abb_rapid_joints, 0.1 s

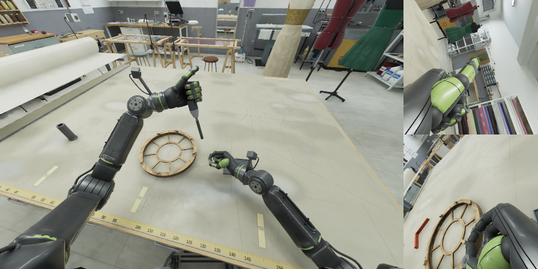R joints 3 28 -26 118 44 -35 77, 437 -25 876, 11 97 -20, 96 -16 -25, 0, tips 18 40 106, 19 53 107, 7 45 63, -10 43 56, -22 42 51. L joints 45 21 -26 95 110 -46 59, 507 -9 1174, -37 -87 34, -89 44 15, 0, tips 65 -95 79, 23 -33 64, 5 -30 64, -11 -30 64, -29 -45 75. Torso joints 393. Base. Head 0 45. Camera 104 -1 1364, 70 0 -71, 0 -100 0
T_ROB_R: MoveAbsJ [2.6,27.6,-26.0,117.8,43.9,-35.2,77.2], vmax, fine, tool0;
T_ROB_R: g_MoveTo 0.0;
T_ROB_R: Set_thumb [17.9,40.5,105.8];
T_ROB_R: Set_index [19.1,52.6,107.3];
T_ROB_R: Set_middle [6.7,45.4,62.7];
T_ROB_R: Set_ring [-10.1,42.8,56.4];
T_ROB_R: Set_little [-22.2,41.8,50.6];
T_ROB_L: MoveAbsJ [45.4,21.3,-26.4,95.1,109.7,-46.2,59.4], vmax, fine, tool0;
T_ROB_L: g_MoveTo 0.0;
T_ROB_L: Set_thumb [65.0,-95.4,79.4];
T_ROB_L: Set_index [22.6,-32.8,63.9];
T_ROB_L: Set_middle [4.9,-30.3,64.0];
T_ROB_L: Set_ring [-11.0,-29.8,64.4];
T_ROB_L: Set_little [-28.5,-44.6,75.4];
Set_torso [392.8];
Set_base [0.0,0.0,0.0];
Set_head [0.0,45.1];

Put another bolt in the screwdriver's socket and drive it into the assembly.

T_ROB_R: MoveAbsJ [-2.7,20.8,-23.2,119.1,34.6,-34.5,81.0], vmax, fine, tool0;
T_ROB_R: Set_thumb [18.8,46.3,102.3];
T_ROB_R: Set_index [20.0,46.9,104.2];
T_ROB_R: Set_ring [-10.2,42.9,56.7];
T_ROB_R: Set_little [-21.9,41.8,50.5];
T_ROB_L: MoveAbsJ [45.6,21.4,-26.5,95.0,109.6,-46.3,59.6], vmax, fine, tool0;
T_ROB_L: Set_thumb [64.2,-96.2,79.2];
T_ROB_L: Set_index [22.4,-35.9,60.7];
T_ROB_L: Set_middle [4.9,-34.8,58.2];
T_ROB_L: Set_ring [-11.4,-33.2,59.4];
T_ROB_L: Set_little [-28.8,-45.0,74.0];
